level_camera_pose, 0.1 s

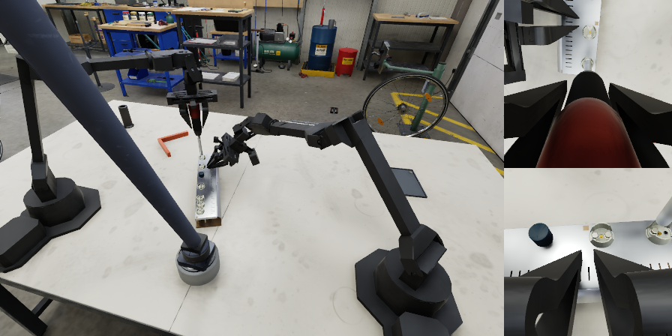R -136 519 698, -70 71 -10, -14 0 99, 10. L -178 392 752, 2 100 -2, -99 2 -14, 35. Camera 571, 0 60 80, 100 -1 0
R466630424430571490486500599010 L456598438502600498401502486035

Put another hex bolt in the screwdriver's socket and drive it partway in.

R466630424430571490486500599009 L456596438502600498401502486024
